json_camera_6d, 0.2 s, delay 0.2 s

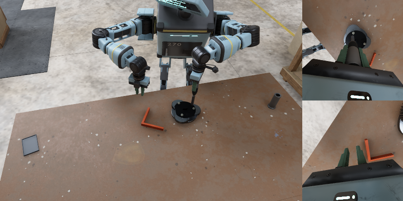R -66 -46 1368, 1 68 73, 94 25 -24, 23. L 240 -75 1265, 0 69 72, -42 66 -63, 30. Base. Camera 1078, -1 -69 -73
{"right": {"position": [-0.066, -0.046, 1.368], "rotation": [0.349, -0.686, 0.638, 0.937, 0.250, -0.245], "gripper": 0.023}, "left": {"position": [0.240, -0.075, 1.265], "rotation": [0.907, 0.302, -0.294, -0.421, 0.655, -0.627], "gripper": 0.030}, "base": [0.000, 0.000, 0.000]}

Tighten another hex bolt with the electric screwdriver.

{"right": {"position": [-0.066, -0.045, 1.368], "rotation": [0.349, -0.686, 0.638, 0.937, 0.249, -0.245], "gripper": 0.023}, "left": {"position": [0.175, -0.096, 1.281], "rotation": [0.906, 0.301, -0.297, -0.422, 0.655, -0.626], "gripper": 0.019}, "base": [0.000, 0.000, 0.000]}
